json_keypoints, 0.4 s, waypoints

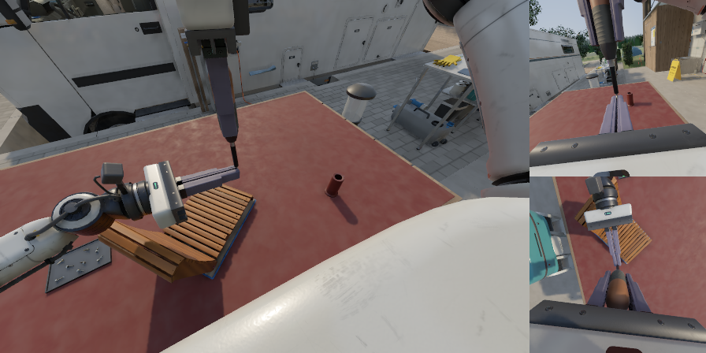R 416 -91 370, 0 0 -100, 97 -23 0, 34. L 414 -81 240, 9 -98 -16, -100 -9 0, 2. Base. Head -25 50. Camera 140 -33 548, 58 -27 -77, -42 -91 0
{"right": {"points": [415.9, -90.5, 490.1, 389.5, -84.7, 370.2, 441.7, -96.8, 370.0]}, "left": {"points": [403.8, 37.2, 259.7, 403.3, -81.8, 240.5, 425.0, -79.9, 240.4]}, "base": [0.0, 0.0, 0.000], "head": [-0.438, 0.872]}

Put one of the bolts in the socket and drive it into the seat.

{"right": {"points": [416.0, -89.3, 489.9, 406.0, -90.2, 369.9, 425.9, -89.2, 369.9]}, "left": {"points": [403.5, 37.1, 259.9, 404.1, -81.9, 241.2, 424.0, -80.1, 241.1]}, "base": [-0.2, 0.0, 0.000]}
